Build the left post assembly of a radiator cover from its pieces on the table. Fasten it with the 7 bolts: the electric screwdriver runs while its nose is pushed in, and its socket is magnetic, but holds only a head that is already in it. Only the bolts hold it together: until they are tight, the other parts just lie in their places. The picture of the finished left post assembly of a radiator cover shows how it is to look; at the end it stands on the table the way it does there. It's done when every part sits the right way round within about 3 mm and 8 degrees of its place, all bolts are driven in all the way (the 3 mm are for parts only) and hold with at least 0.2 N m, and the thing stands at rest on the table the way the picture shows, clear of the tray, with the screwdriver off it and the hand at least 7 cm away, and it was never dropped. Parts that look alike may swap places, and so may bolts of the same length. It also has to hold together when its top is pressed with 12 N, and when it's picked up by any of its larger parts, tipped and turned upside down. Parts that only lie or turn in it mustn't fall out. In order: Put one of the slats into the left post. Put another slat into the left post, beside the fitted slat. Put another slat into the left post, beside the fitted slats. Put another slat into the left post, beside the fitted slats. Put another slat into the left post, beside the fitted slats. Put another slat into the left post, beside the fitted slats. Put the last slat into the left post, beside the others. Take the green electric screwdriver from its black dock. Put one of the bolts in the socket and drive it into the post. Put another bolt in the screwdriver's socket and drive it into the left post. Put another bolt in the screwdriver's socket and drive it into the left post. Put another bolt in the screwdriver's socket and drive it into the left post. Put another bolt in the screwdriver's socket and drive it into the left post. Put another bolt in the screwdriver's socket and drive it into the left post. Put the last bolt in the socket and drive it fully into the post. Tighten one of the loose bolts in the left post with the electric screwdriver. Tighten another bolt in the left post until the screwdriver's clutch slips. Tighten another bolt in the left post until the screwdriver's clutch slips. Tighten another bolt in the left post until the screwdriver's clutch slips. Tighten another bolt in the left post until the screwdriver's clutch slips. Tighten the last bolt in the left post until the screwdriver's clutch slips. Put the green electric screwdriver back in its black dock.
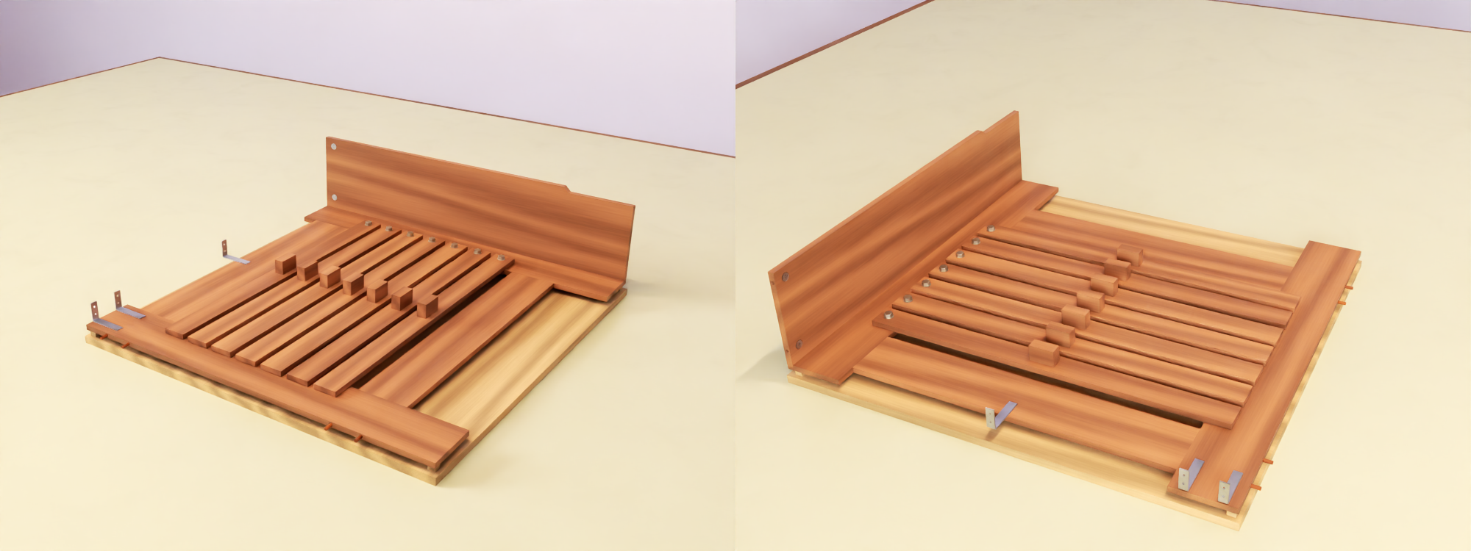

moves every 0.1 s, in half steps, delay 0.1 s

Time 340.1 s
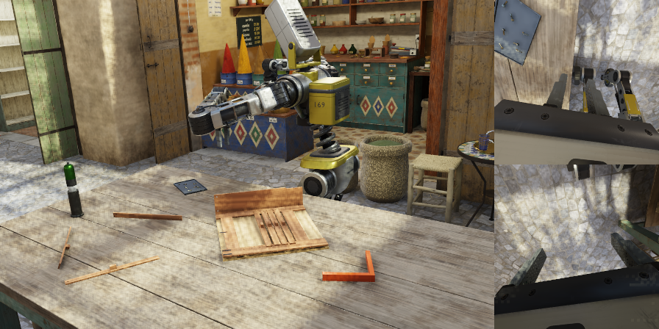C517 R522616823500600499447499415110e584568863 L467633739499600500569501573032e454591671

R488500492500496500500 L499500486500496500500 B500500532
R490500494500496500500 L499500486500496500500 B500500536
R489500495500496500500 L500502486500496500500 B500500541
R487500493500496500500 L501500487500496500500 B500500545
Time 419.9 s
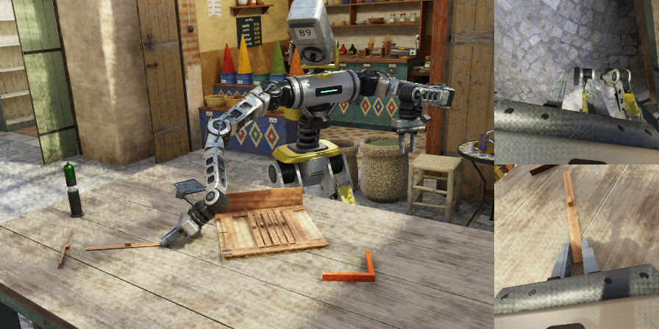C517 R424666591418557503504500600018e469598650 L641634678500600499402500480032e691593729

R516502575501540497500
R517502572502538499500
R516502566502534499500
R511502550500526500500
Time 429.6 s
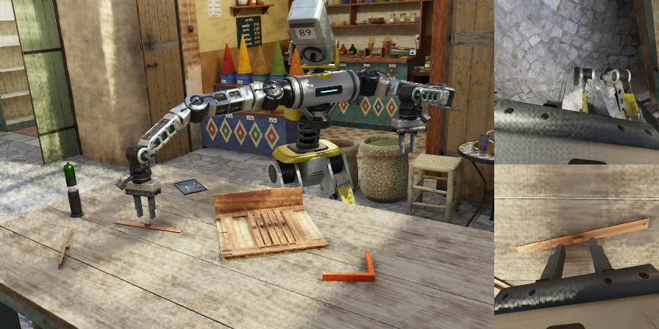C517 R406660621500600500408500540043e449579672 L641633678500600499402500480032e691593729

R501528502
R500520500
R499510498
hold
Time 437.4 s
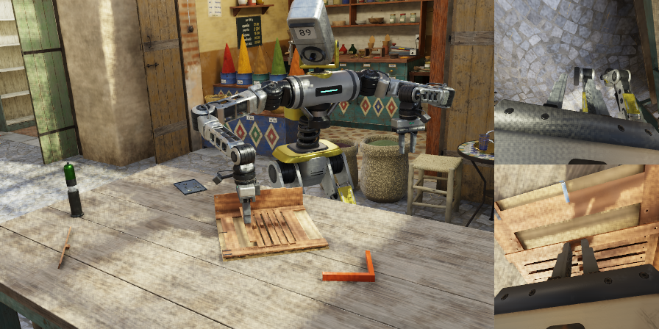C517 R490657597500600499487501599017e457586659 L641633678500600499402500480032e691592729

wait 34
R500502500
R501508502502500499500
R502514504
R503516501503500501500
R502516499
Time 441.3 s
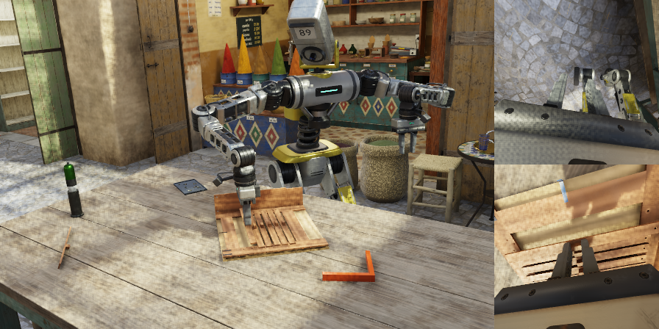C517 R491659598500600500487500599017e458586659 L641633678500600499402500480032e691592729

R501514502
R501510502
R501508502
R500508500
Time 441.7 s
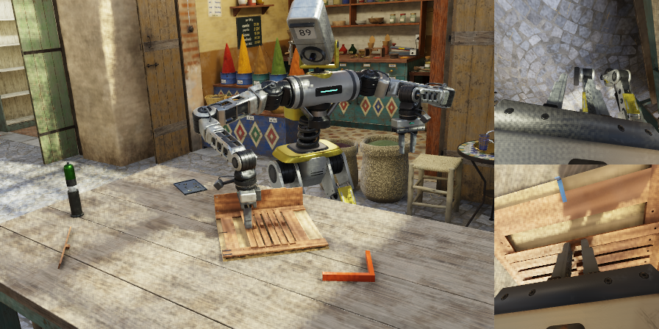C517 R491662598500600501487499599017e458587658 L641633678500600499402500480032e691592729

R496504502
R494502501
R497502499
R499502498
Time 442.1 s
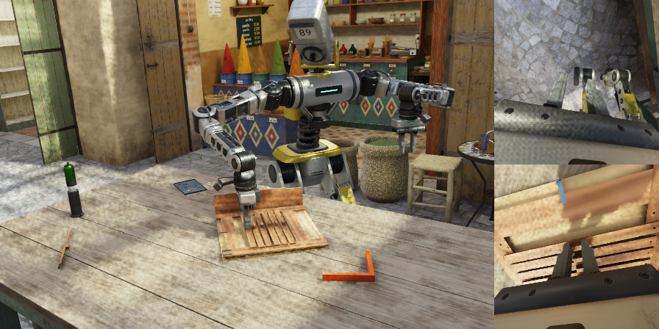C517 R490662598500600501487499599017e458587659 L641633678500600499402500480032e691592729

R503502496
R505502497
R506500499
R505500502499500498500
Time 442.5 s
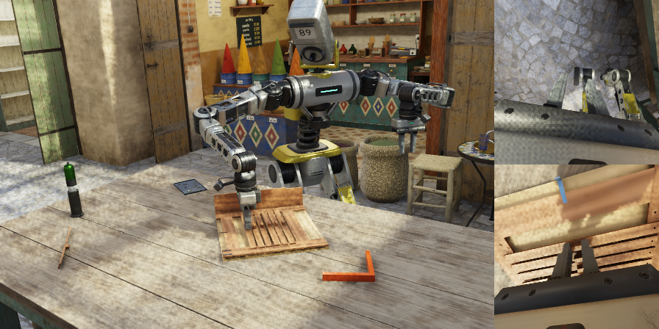C517 R491663598499600501487499599017e459588658 L641633678500600499402500480032e691592729

R504500505
R500500504
R497500504
R495500503
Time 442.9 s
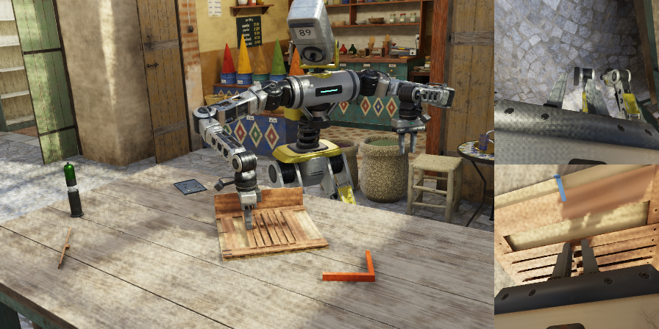C517 R491663598500600500487500599017e458587658 L641633678500600499402500480032e691592729

R496500502
R497500499
R498500496
R500500496
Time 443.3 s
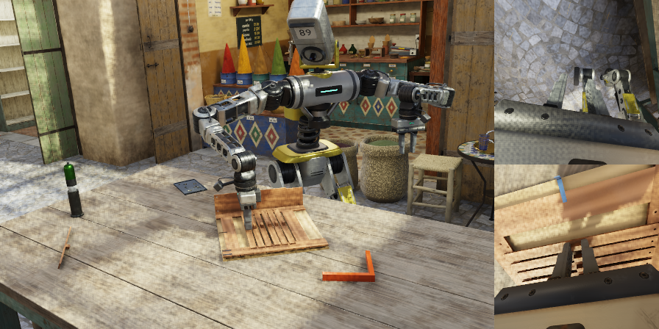C517 R491663598500600500487500599017e458587659 L641633678500600499402500480032e691592729

hold
hold
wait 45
R500498496500500500515
R500490496
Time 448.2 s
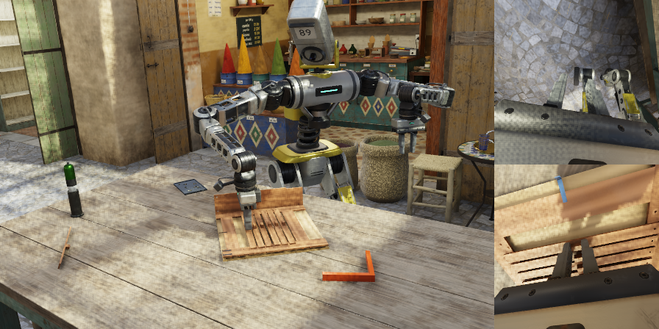C517 R491663598500600501487499599017e459588658 L641633678500600499402500480032e691592729

R503478496
R506456504
R515440513500498500500
R540444532500488500500
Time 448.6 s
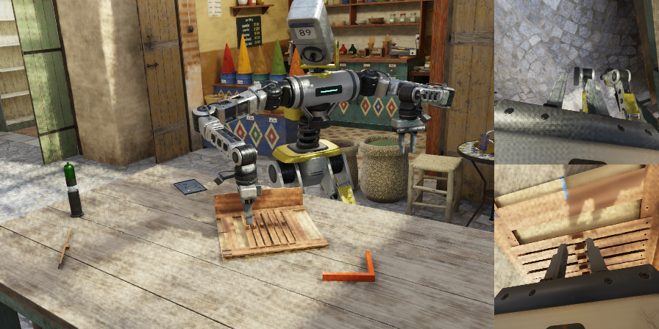C517 R492655598500600501487499599032e458586659 L641633678500600499402500480032e691592729

R564458551500476500500
R572468558500472500500
R573470560500472500500
R577474563500470500500
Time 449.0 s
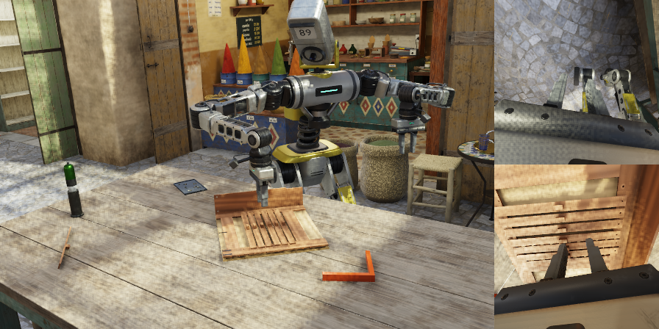C517 R506646609500600500470500595032e456584660 L641633678500600499402500480032e691592729

R581478563502472499500
R582476560502472499500
R582474556502472499500
R584474555500472500500e537510458
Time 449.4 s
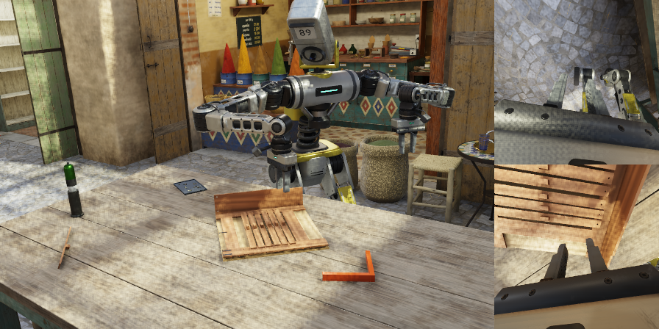C517 R523641622500600500450500586032e459585657 L641633678500600499402500480032e691592729

R585478557500472500500
R579476558502474499500
R572476558502476499500
R561480548500480500500
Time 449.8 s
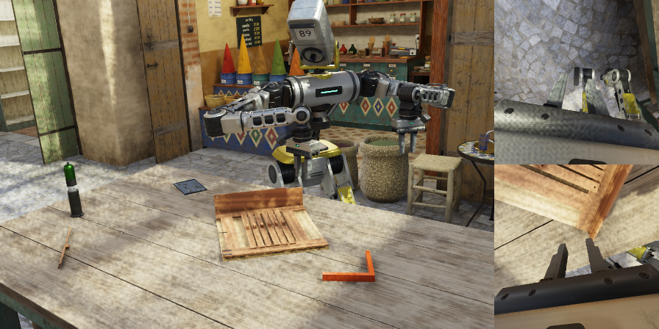C517 R541635635500600500433500574032e469588647 L641633678500600499402500480032e691593729

R547486537500484500500
R526492521
hold
hold
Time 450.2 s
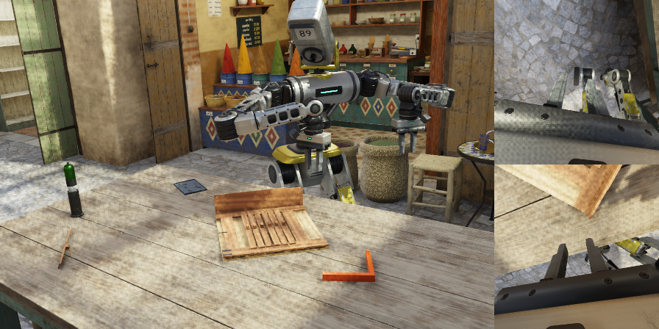C517 R550632642499600500427500568032e479590641 L641633678500600499402500480032e691593729

hold
hold
hold
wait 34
R503500501500498500500 L501500502 B500500505
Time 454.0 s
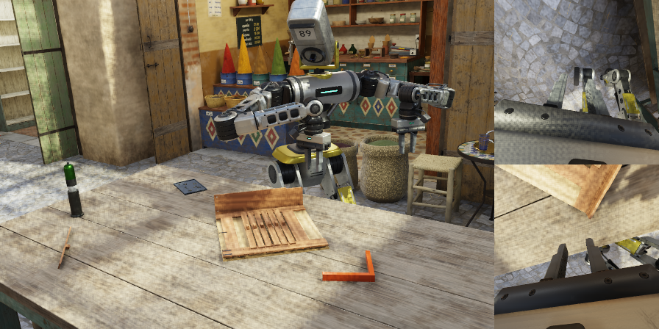C517 R549632641500600500427500568032e479590641 L641633678500600499402500480032e691593729

R509500500500496500500 L505500506500498500500 B500500516
R521500497500494500500 L513500518500494500500 B500500530
R531500497500490500500 L519500527500490500500 B500500543
R537500500500488500500 L520500531500488500500 B500500554
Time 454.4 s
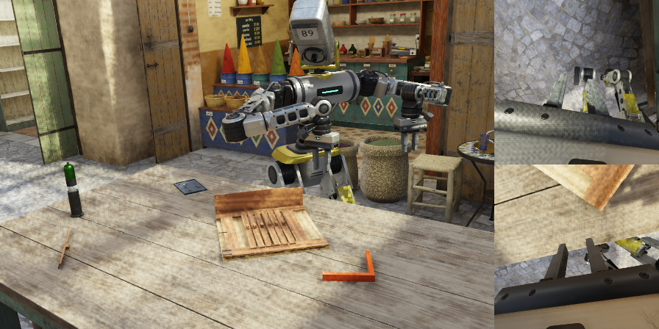C517 R559632640500600500420500560032e486590636 L646633686501600499405500470032e691592738

R535500502500490500500 L516500530500490500500 B500500563
R530500503500492500500 L511500528500492500500 B500500569
R523500502500494500500 L508500523500492500500 B500500571
R515500503500496500500 L505500515 B500500571
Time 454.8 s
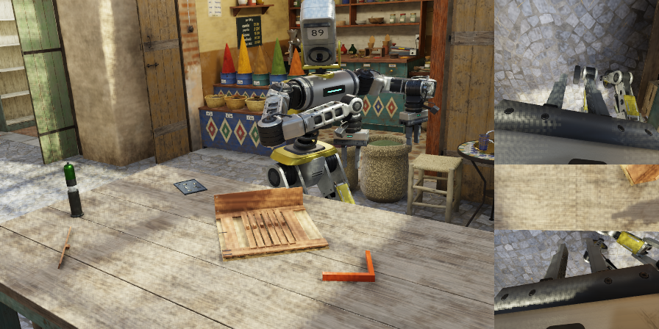C517 R585632643499600500407500536032e514591621 L657633710501600499416500446032e688590771

B500500569
R498500498 L500500498 B500500563
R490500496500502498500 L498500490500502500500 B500500555
R482500492500506498500 L498500480500506500500 B500500544
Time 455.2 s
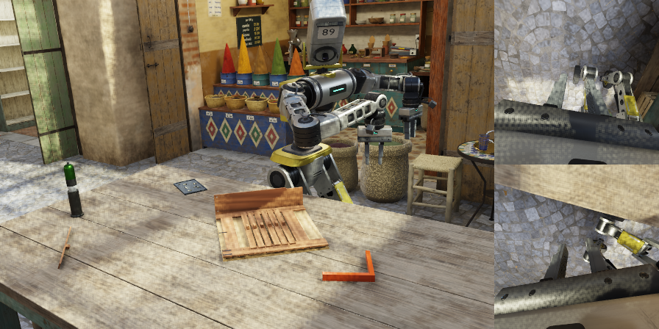C517 R604632649499600500401499516032e541592614 L660633731501600499430500429032e677589798

R476500489500508500500 L499500472500508500500 B500500531
R469500486500510500500 L498500466500510500500 B500500517
R465500483500512500500 L498500462500512500500 B498500505
R467500485500510500500 L497500466500510500500 B492500500
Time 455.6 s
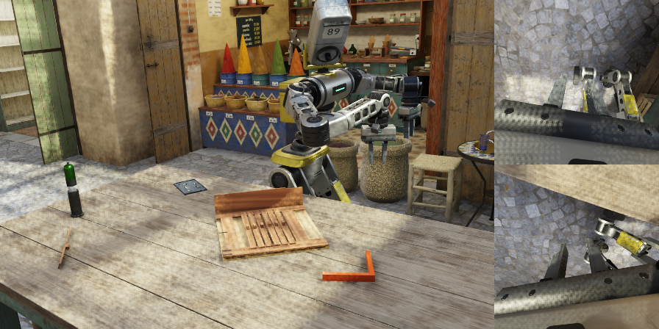C517 R605632650500600500401500514032e547591611 L660634732501600499431500428032e673591803

R477500490500508500500 L498500476500508500500 B483500499
R486498497 L497498488 B473500500
B463500500
B455500500
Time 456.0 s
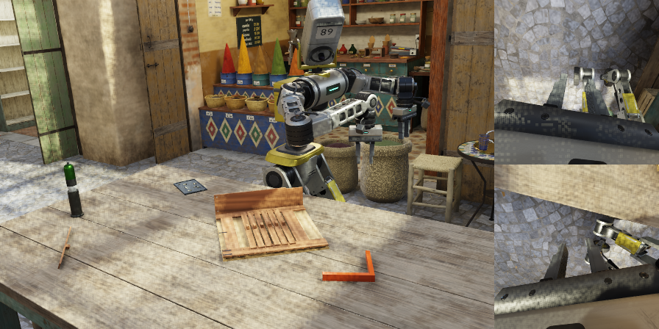C517 R594632653500600500402500519032e535590615 L653633732501600499427500432032e670593801

R498500500 B449500500
B444500501
R500500500 B439500501
L500500500 B435500500
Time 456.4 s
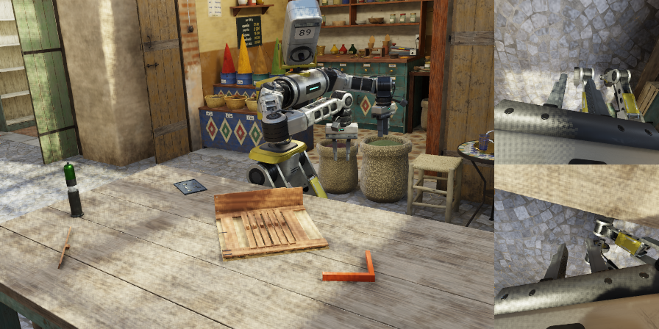C517 R575633667500600500402500519032e517590628 L634633746501600499427500431032e652593814

B433500500
B433500500
R500500500 B434500500
B436500500
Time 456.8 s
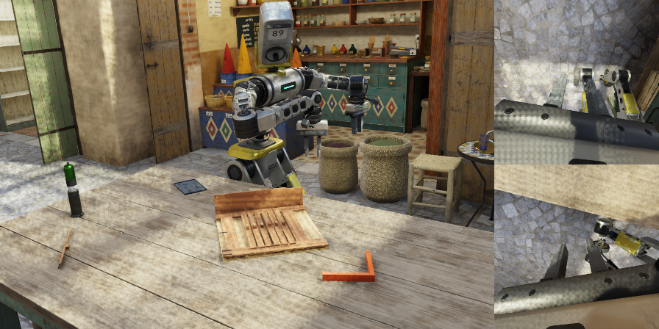C517 R551632685500600500402500519032e494590645 L610633764501600499427500431032e628593831

B440500501
B445500501
B451500500
B458500500
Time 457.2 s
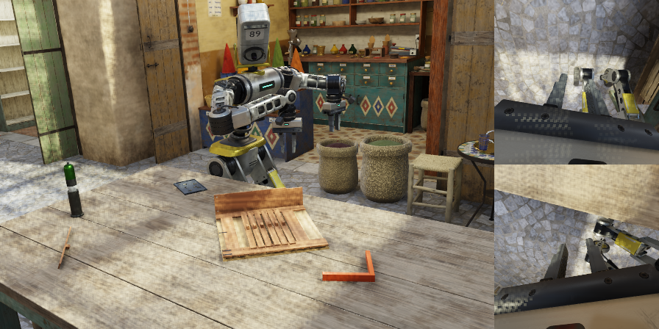C517 R530632700500600500402500519032e472590661 L589633780501600499427500431032e607593847

B466500500
B475500500
B485500500
B494500499
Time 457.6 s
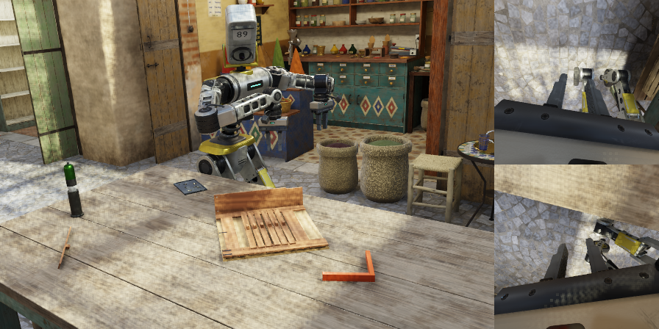C517 R519632708500600499402500519032e459590670 L578633788501600499427500431032e594593857

R496500498500502500500 L501502494500502500500 B500500491
R487500493500504500500 L500500484500504500500 B501500477
R473502489502508500500 L495500471502508500500 B500500461
R463500487502512500500 L491500461502512500500 B499500448
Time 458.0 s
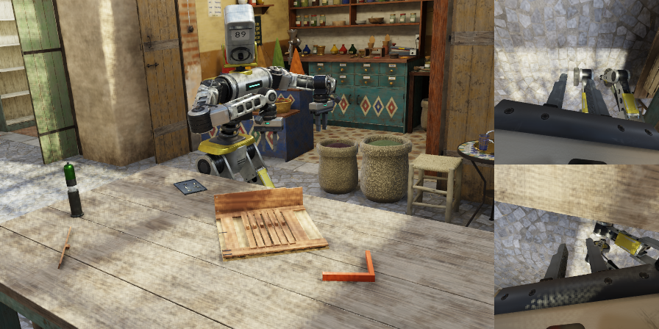C517 R512632706500600500403500526032e453590672 L577633781501600499423500436032e595594852

R462500489500512500500 L491500460500512500500 B499500439
R468500494500510500500 L492498468498510500500 B500500433
R476500497500508500500 L493498478500508500500 B500500432
R488500499 L495500489 B500500435
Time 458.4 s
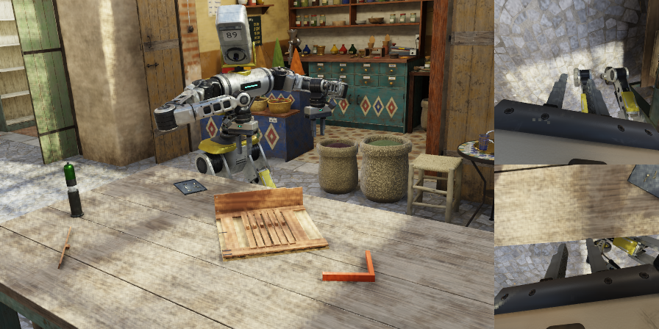C517 R486632701500600500414500551032e421588681 L569633756500600499408500460032e603595821

R500500500 L498502500 B500500442
R513500501500496500500 L506500511498496498500 B500500453
R525500500500492500500 L514500521498492501500 B500500467
R535500498501490502500 L519500530500490500500 B500500484
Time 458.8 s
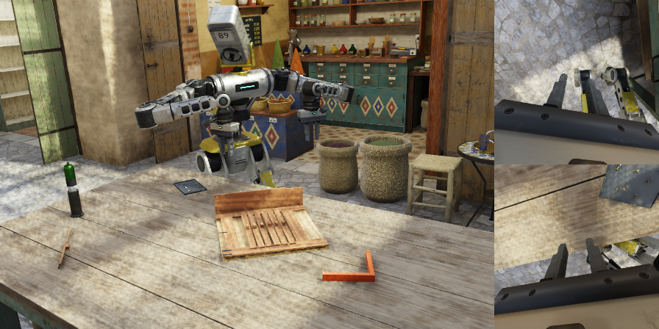C517 R472632701500600500423500564032e401588694 L561633743501600499403500475032e605595798

R541500497501488502500 L524500534500488500500
R539500498500488500500 L521500533500488500500
R527500498500492500500 L512500523500492500500
R512500498 L504500511
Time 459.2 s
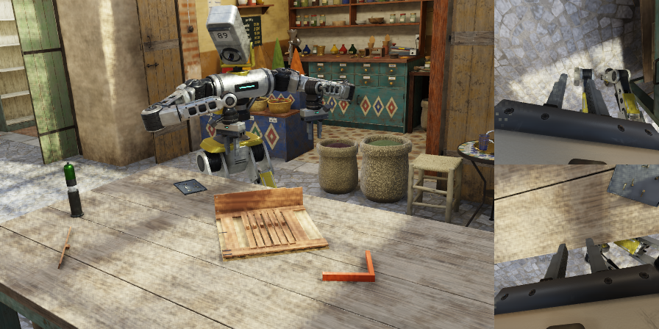C517 R478632701500600500419500558032e407590692 L565633748501600499405500468032e607594804

hold
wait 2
L502500499
L503500501500498500500
hold
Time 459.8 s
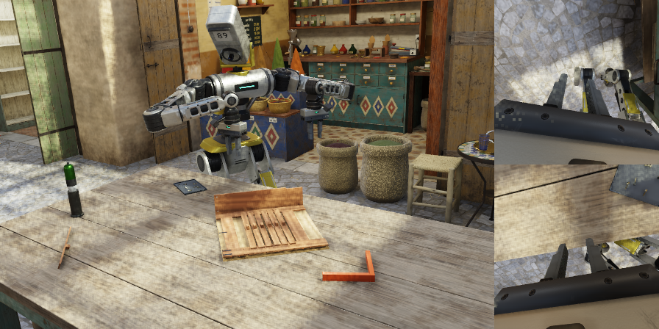C517 R479632701500600500418499558032e409590691 L565633749501600499406500467032e608593806

L497500499500502500500
L499500498
hold
hold
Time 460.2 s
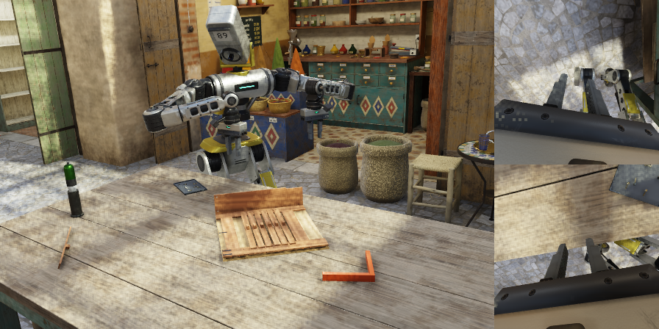C517 R479632701500600500418499558032e409590691 L565633749501600499405500468032e608594806

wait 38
R499500496
R489502480497500503500
R479504461493498504500
R469506443491498505500
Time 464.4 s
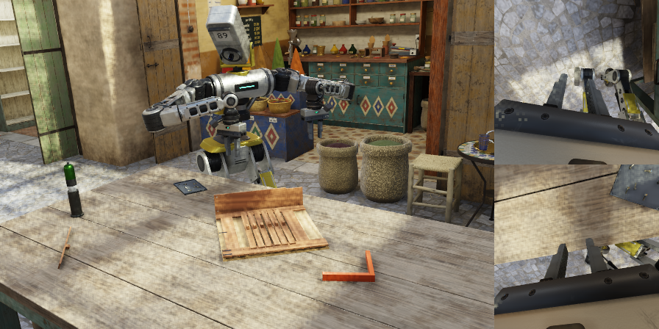C517 R477633698498600499418499558032e408590691 L565633749501600499405500468032e608593806

R460508429488498508500
R452510419487496511500
R449510414484496509500
R447510408484498509500
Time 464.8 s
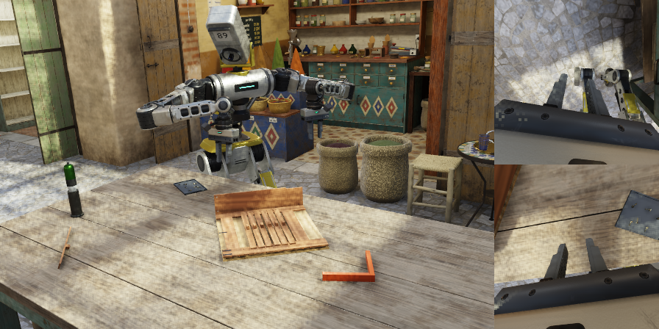C517 R468635681492599490417499556032e402589694 L565633749501600499405500468032e608593806

R443508403482498510500
R440508402482496510500
R439510404482496510500
R440510408482496510500
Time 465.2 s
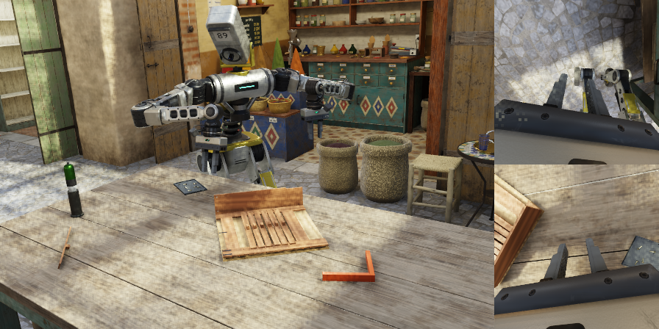C517 R455637660485596477416500554032e396587698 L565633749501600499405500468032e608593806

R445508409482496510500
R449506409484496509500
R452506411482498510500
R448510412482498510500e503496497
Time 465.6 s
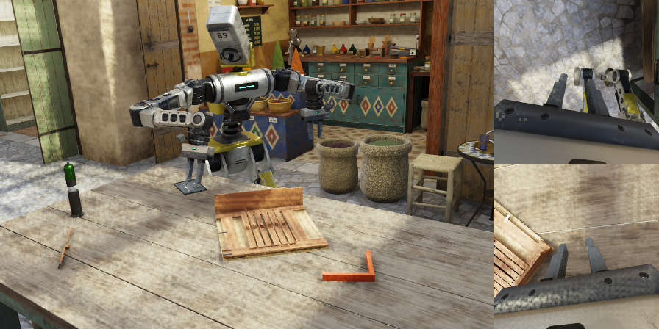C517 R443639640479592466414500552032e395587699 L565633749501600499405500468032e608593806

R442512414482496510500
R433508417480496511500
R423508424478496509505
R416510435480496509500
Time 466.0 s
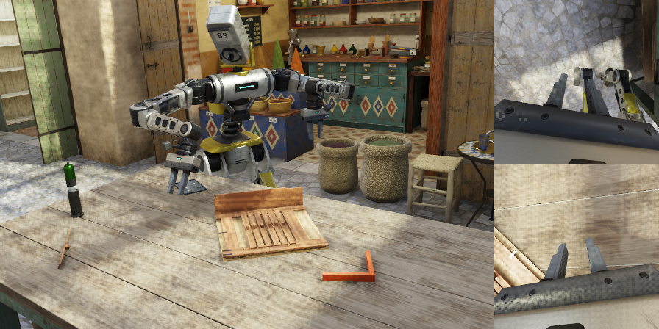C517 R429641622472584453413499550032e395587699 L565633749501600499405500468032e608593806

R409512448482496508503
R405510462484496508500
R401508474485496507505
R398508485487496506500
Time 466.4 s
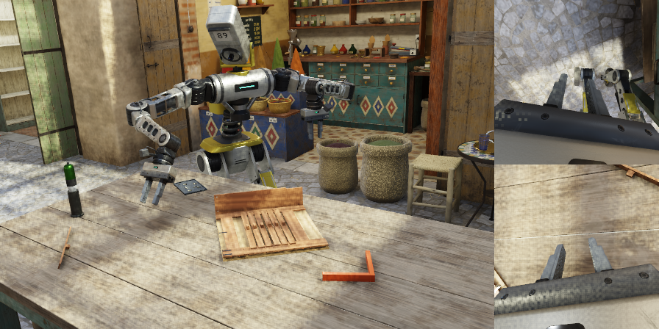C517 R408643611469575442412500547045e390587703 L565633749501600499405500468032e608593806

R397510494487498506505
R396510503487498504500
R396508511489498504505
R397506515489498506500
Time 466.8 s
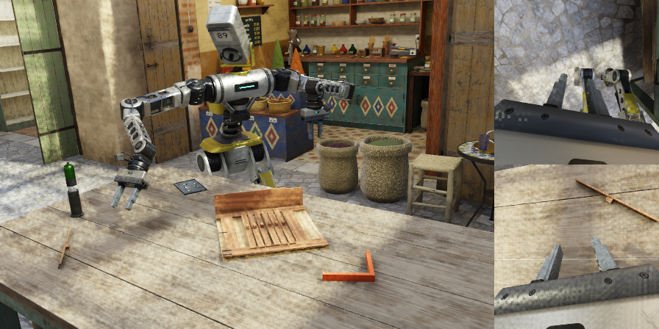C517 R382645611467568434411500545055e381583712 L565633749501600499405500468032e608593806

R401506513489498506506
R401508513489498506500
R402510515489498506503
R413514516491498505500
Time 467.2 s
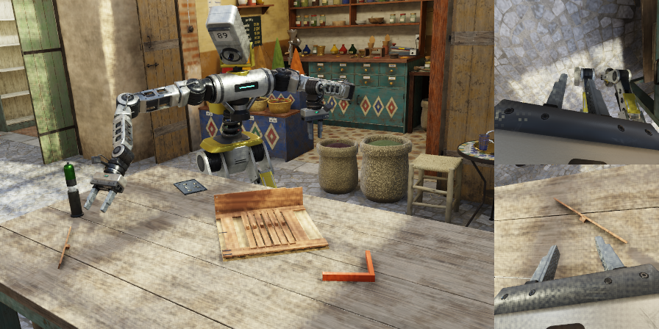C517 R363647614465561429410500544064e377581716 L565633749501600499405500468032e608593806

R428516513492498502500
R458526507
R484532503
R498522501
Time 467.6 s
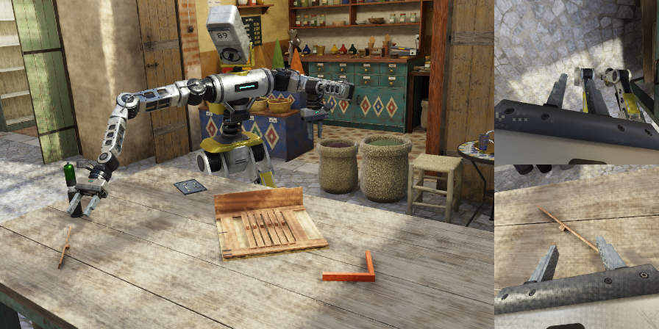C517 R350652616465558426410500543064e377581717 L565633749501600499405500468032e608593806

hold
hold
hold
hold
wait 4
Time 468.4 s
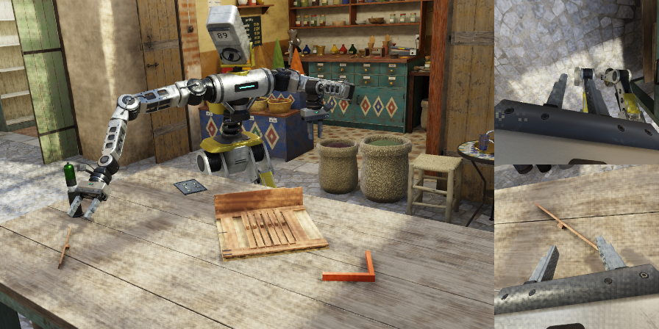C517 R350653616465558426410500543064e377582716 L565633749501600499405500468032e608593806

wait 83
R485508499
R465520497
R461528496
R465530495
